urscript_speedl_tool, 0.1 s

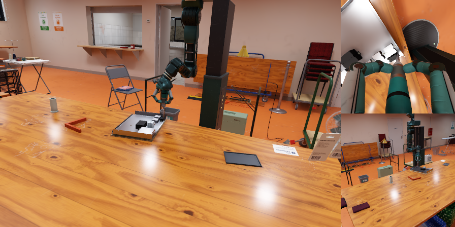R -24 376 1235, 0 100 2, 96 -1 26, 24, tips 0 -21 136, 17 10 136, -17 10 136. Base. Camera 494, 2 34 94, 100 -5 0

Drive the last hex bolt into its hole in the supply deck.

speedl(in_tool([0.006, 0.002, 0.017, 0.02, -0.03, 0.00]), a=5)
rq_move(240)
set_thumb([0.000, 0.000, 0.000])
set_index([0.000, 0.000, 0.000])
set_middle([-0.005, 0.000, 0.010])
set_base([0.000, 0.000, 0.00])
